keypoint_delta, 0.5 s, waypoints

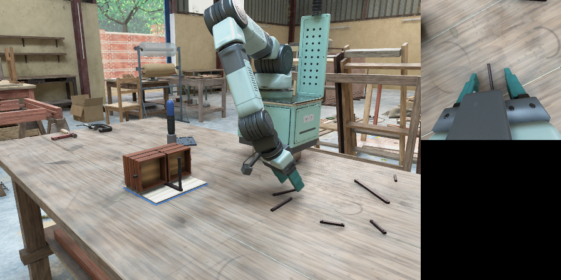R 234 354 845, 52 82 26, 44 0 -90, 60. Camera 389, 0 26 97, 100 1 0

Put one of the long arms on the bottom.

R501501501499503494494503503
